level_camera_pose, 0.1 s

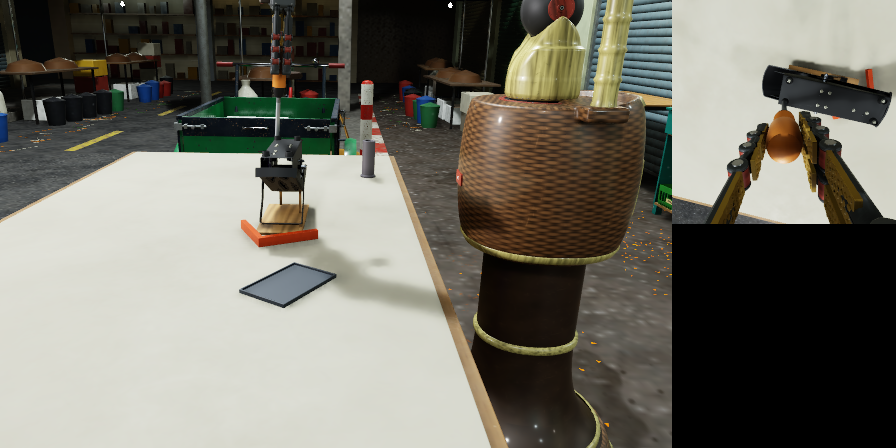R -129 50 1313, -6 99 10, 21 11 -97, 36. Base. Camera 400, 0 31 95, 100 -1 0
R468513578494599510521511403036 B500500500

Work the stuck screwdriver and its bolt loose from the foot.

R467514578496599512521512403020
